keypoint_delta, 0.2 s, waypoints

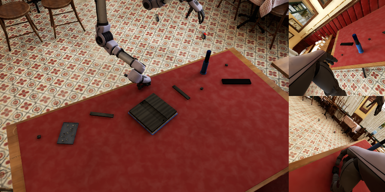R -10 1204 1084, 0 100 0, 60 0 80, 14, tips 16 26 108, 23 66 110, 5 44 74, -11 40 66, -27 38 60. L 369 932 1514, 0 100 0, -83 0 56, 96, tips 15 12 123, 26 -105 124, 5 -106 125, -16 -106 122, -40 -102 103. Base. Camera 1205, 0 77 64, 100 0 0

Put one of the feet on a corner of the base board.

R500502500497500496503500504t500500500i500500499m500500500r500500500l500500500 L500500500
